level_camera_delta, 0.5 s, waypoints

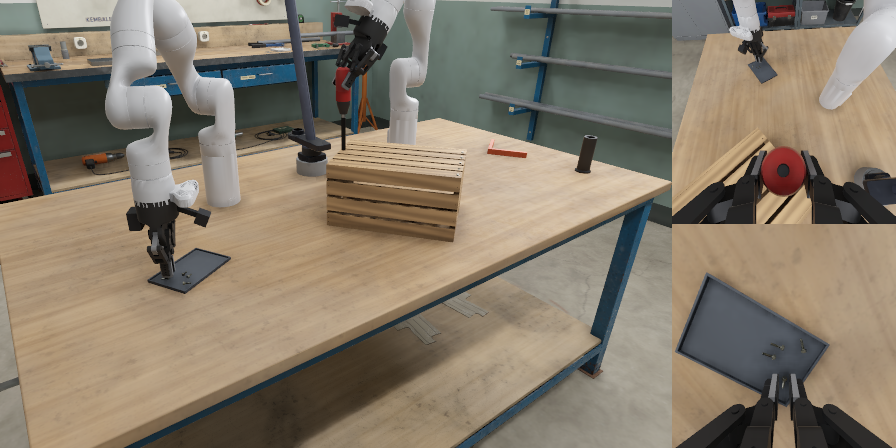R -334 494 825, 0 100 0, 9 0 -100, 11. L 21 196 1189, -50 82 -30, -51 0 86, 37. Camera 534, 0 44 90, 100 0 0

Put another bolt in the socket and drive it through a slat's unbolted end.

R503511500500497500500 L500507500499500500490
